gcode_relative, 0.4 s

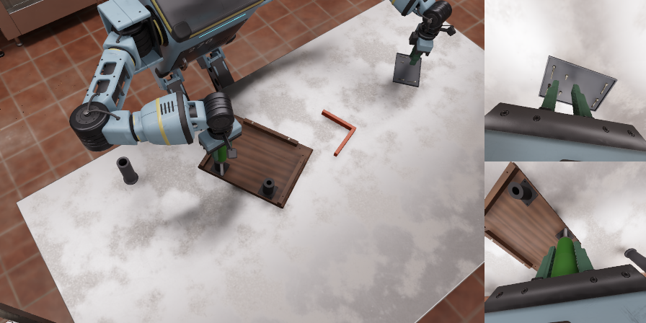R 470 -215 929, -2 0 -100, 0 -100 0, 33. L 489 642 798, -1 -1 -100, 70 -72 0, 26. Base. Camera 986 -524 1961, -39 29 -88, 59 81 1

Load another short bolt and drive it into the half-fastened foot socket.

T1 G91 G1 X-0.1 Y0.8 Z-1.0 A0.0 B0.0 C0.0 S0.0
